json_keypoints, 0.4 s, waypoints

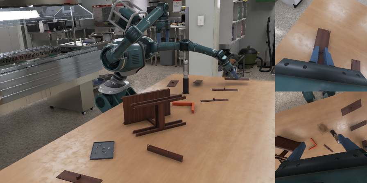R 348 -60 369, 0 0 -100, 0 100 0, 110. L 716 399 55, 59 18 -79, 29 -96 0, 17. Base. Camera 1156 -1687 595, -51 81 -29, 85 52 -5
{"right": {"points": [347.7, -59.8, 489.3, 347.5, -124.6, 369.1, 347.7, 5.4, 369.4]}, "left": {"points": [645.9, 377.9, 149.6, 721.4, 381.4, 54.6, 710.8, 416.7, 54.6]}, "base": [0.0, 0.0, 0.000]}

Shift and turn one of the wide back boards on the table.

{"right": {"points": [347.4, -59.9, 489.4, 347.3, -124.7, 369.2, 347.5, 5.3, 369.5]}, "left": {"points": [612.0, 339.8, 188.3, 663.4, 378.7, 86.5, 649.0, 392.6, 86.6]}, "base": [0.1, 0.2, 0.000]}
